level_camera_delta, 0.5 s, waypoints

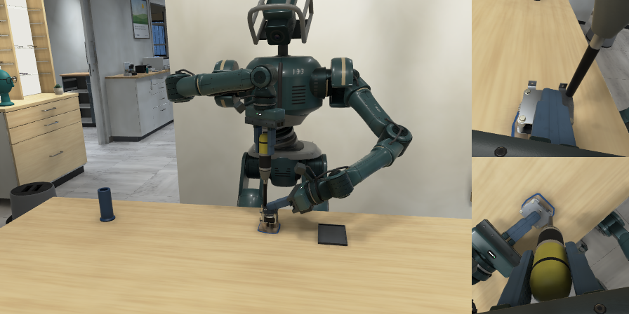R 75 297 1080, 0 100 0, -72 0 69, 35. L 92 460 1048, -85 42 32, 36 0 93, 0. Base. Camera 530, -1 28 96, 100 3 0

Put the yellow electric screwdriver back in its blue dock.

R477465503500500500465 L511494496500500499502
